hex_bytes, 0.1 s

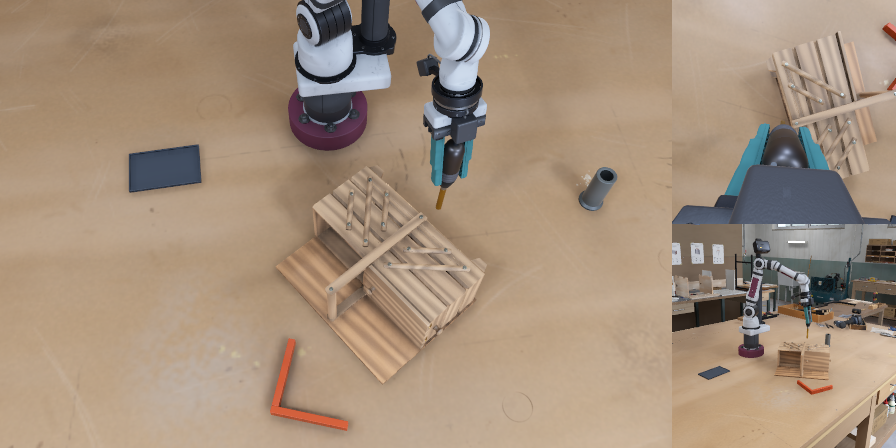R 169 826 559, 6 98 -20, -94 -1 -33, 33. Camera 1090, -1 87 49, 100 1 0

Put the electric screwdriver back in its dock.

8176D58178148067E1FFF
